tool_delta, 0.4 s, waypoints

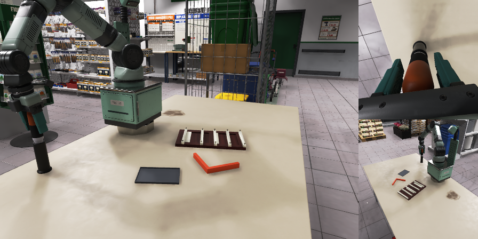R -490 283 754, 8 99 14, 89 -1 -45, 58. Camera 450, 0 32 95, 100 0 0

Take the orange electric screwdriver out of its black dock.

R500500501500500500460
